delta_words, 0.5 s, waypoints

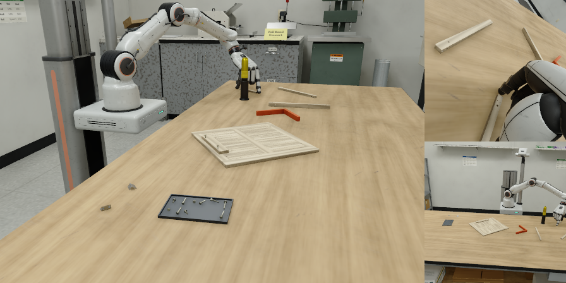R 187 389 1897, 0 100 0, 64 0 -77, 97, tips 21 -14 176, 21 148 176, 9 62 105, -14 57 94, -30 56 85. Base. Camera 1167, 0 34 94, 100 1 0

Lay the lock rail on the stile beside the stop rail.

R tipaway 0 close 10t500507501i499493502m499500500r500500499l500500499 B500500500
